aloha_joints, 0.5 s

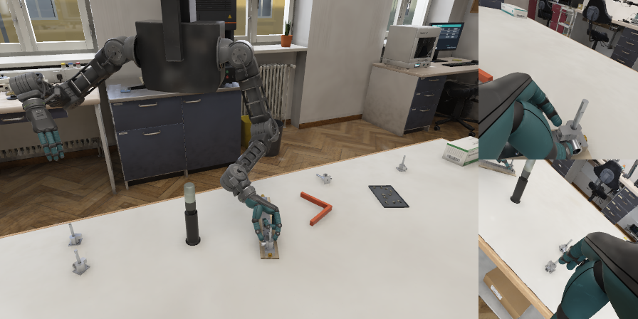R joints -2 52 10 122 -106 80 157, 441 -331 233, 0 0 -100, 70 72 0, 96, tips 15 -12 123, 21 106 124, 4 106 125, -13 107 122. L joints 2 22 -17 94 -36 -73 140, 560 395 40, 73 11 -67, 12 -99 -3, 15, tips 15 -26 124, 15 -68 125, 6 -43 73, -10 -41 65. Torso joints 380. Base. Camera 1291 377 685, -88 -9 -46, -11 99 1
[0.038, 0.379, -0.291, 1.633, -0.628, -1.268, 2.444, 0.15, 0.015, -0.026, 0.124, 0.015, -0.068, 0.125, 0.006, -0.043, 0.073, -0.010, -0.041, 0.065, -0.034, 0.912, 0.173, 2.124, -1.845, 1.398, 2.737, 1.00, 0.015, -0.012, 0.123, 0.021, 0.106, 0.124, 0.004, 0.106, 0.125, -0.013, 0.107, 0.122, 0.380, 0.000, 0.000, 0.000]

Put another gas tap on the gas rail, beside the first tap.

[0.007, 0.387, -0.281, 1.695, -0.623, -1.295, 2.426, 0.15, 0.015, -0.026, 0.124, 0.015, -0.067, 0.125, 0.006, -0.043, 0.074, -0.010, -0.040, 0.066, -0.035, 0.912, 0.174, 2.125, -1.845, 1.398, 2.737, 1.00, 0.015, -0.012, 0.123, 0.021, 0.106, 0.124, 0.004, 0.106, 0.125, -0.013, 0.107, 0.122, 0.380, 0.000, 0.000, 0.000]
